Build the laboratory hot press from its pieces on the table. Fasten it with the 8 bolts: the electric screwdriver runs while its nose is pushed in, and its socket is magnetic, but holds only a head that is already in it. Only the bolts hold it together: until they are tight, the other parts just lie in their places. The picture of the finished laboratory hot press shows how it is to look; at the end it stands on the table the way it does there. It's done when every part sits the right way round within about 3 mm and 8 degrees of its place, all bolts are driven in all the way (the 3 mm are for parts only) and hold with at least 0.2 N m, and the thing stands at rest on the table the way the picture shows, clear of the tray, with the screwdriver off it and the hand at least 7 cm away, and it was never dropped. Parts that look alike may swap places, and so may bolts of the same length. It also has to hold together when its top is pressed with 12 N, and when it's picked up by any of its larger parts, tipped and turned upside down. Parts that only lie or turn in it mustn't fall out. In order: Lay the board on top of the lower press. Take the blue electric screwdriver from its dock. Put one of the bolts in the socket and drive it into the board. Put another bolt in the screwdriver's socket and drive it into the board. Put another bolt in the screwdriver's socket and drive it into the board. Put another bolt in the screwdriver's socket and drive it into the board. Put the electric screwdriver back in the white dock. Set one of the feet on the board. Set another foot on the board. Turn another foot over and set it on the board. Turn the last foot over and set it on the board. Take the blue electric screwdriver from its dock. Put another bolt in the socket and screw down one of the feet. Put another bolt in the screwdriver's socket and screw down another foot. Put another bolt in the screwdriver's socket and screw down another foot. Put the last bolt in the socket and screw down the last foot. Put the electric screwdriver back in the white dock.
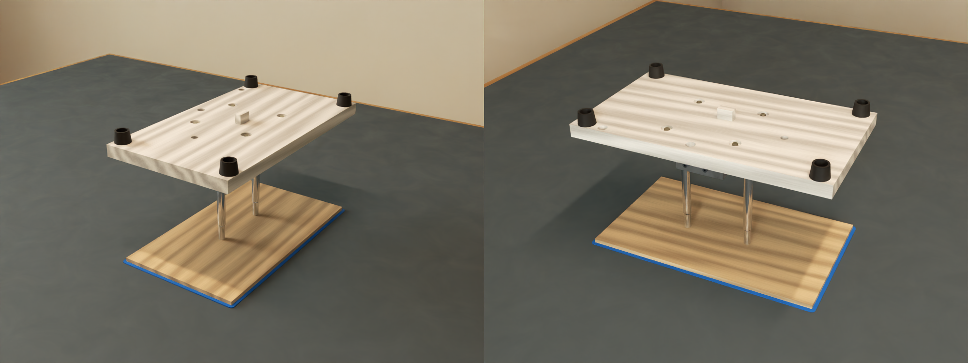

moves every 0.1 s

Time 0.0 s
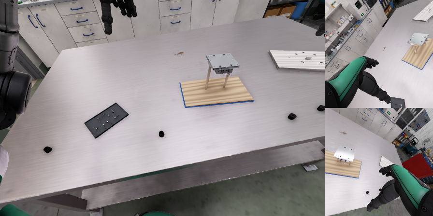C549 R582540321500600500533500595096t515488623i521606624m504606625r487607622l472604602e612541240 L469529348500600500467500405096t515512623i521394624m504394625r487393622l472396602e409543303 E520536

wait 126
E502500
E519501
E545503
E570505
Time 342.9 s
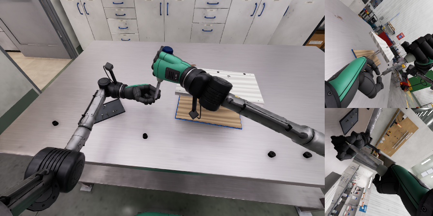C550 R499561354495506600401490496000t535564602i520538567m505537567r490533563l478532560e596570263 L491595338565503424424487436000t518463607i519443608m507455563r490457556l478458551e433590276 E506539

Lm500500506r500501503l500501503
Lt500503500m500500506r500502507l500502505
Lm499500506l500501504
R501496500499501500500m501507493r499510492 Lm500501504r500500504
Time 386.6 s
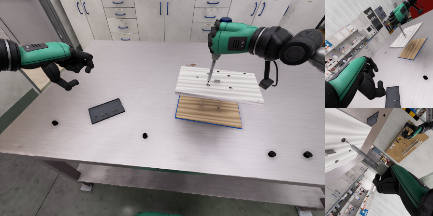C550 R539548362495510599401514493000t535564602i520539567m506537567r491534561l478532559e615552251 L442561329523594526438534430018t517476606i517430608m506456574r490460566l479461560e391583247 E506539

Rm499507493
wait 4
Rl499509488
Rm500508494
hold
hold
Rr498512496
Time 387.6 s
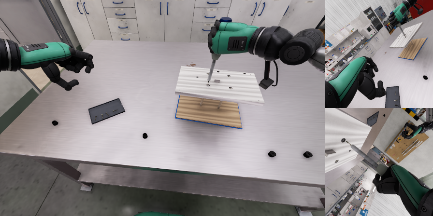C550 R539548362495510599401514493000t535564602i520539567m505537567r491534561l478532559e615552251 L442561329523594526438534430018t517476606i517430608m506456574r490460566l479461560e391583247 E506539

hold
hold
hold
hold
Rl500510488
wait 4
Rr498512497
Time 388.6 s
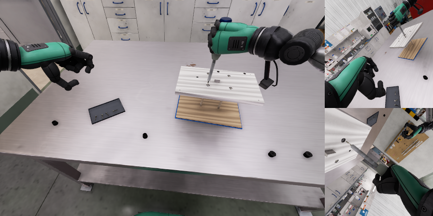C550 R539548362495510599401514493000t535564602i520539567m505537567r491533561l478532559e615552251 L442561329523594526438534430018t517476606i517430608m506456574r490460566l479461560e391583247 E506539

hold
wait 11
Rr499512496
hold
R500500500
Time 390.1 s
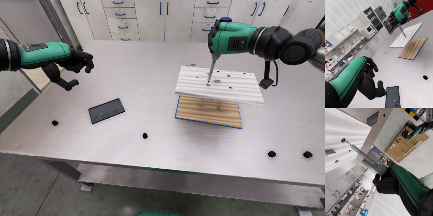C550 R539548362495510599401514493000t535564602i520539567m505537567r491534561l478532559e615552251 L442561329523594526438534430018t517476606i517430608m506456574r490460566l479461560e391583247 E506539

R501501500
R502502500
R502502500
R501503499
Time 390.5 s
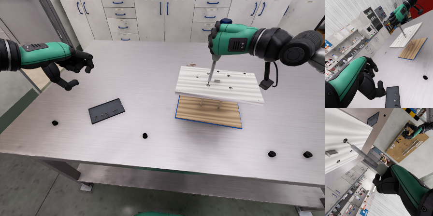C550 R539549362495510599401514493000t535564602i520539567m505537567r491534561l478532559e615552251 L442561329523594526438534430018t517476606i517430608m506456574r490460566l479461560e391583247 E506539

R500502499
R500501500
R500500500
Rr498511496
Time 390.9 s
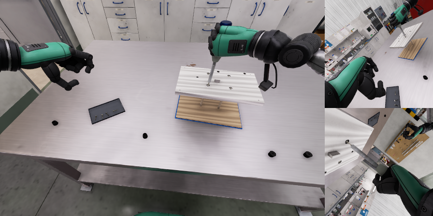C550 R540550363495510599401514493000t535564602i520539567m505537567r491534561l478532559e615553251 L442561329523594526438534430018t517476606i517430608m506456574r490460566l479461560e391583247 E506539

R499500499
hold
R500500499
R500500500
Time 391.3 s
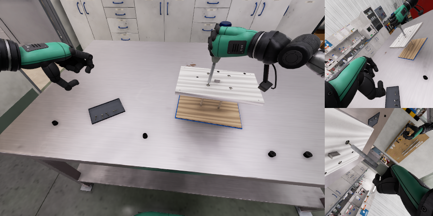C550 R539550362495510599401514493000t535564602i520539567m505537567r490533561l478532559e615553251 L442561329523594526438534430018t517476606i517430608m506456574r490460566l479461560e391583247 E506539

R500500500
R500500500
R500501499
R500502499
